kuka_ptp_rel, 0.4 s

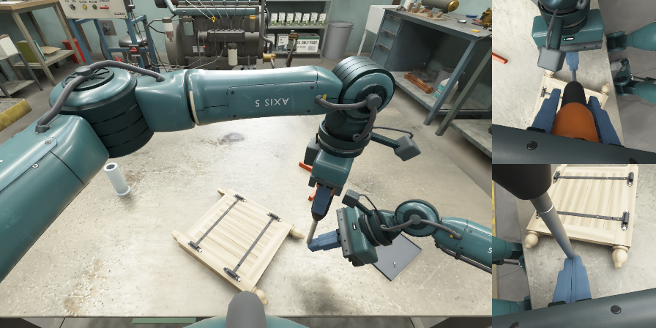R joints 30 65 -54 116 -85 47 -51, 382 -156 101, 13 71 -69, 98 -18 0, 0. L joints 96 -9 -87 78 -84 92 -32, 384 -141 261, 0 -1 -100, -87 49 0, 37. Torso joints 404. Base. Head 0 41. Camera 114 0 580, 75 0 -66, 0 -100 0

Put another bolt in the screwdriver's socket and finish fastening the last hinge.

R: GRIP(0.2)
L: PTP_REL {A1 0.95, A2 0.06, A3 -0.99, A4 0.52, A5 0.68, A6 -0.92, A7 33.04}
L: GRIP(27.3)
